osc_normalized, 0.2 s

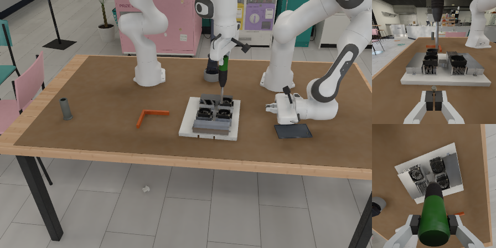R 438 74 324, 1 1 -100, 93 -38 0, 37. L 450 279 104, -1 -100 -1, -100 1 0, 2. Camera 1746 107 939, -80 -12 -59, -13 99 -3

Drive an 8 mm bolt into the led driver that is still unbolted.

[0.012, 0.232, 0.039, 0.001, 0.006, -0.218, 1.00, 0.000, 0.000, 0.000, 0.000, 0.000, 0.000, 0.90]
